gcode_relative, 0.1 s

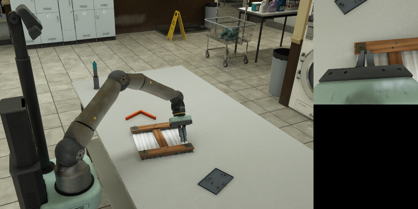R 612 91 51, -9 -62 -78, -99 13 1, 6. Base. Camera -37 -1059 919, 35 82 -45, 92 -39 0

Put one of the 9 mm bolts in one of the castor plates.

G91 G1 X-0.1 Y0.0 Z-1.1 A0.0 B0.0 C0.0 S0.0
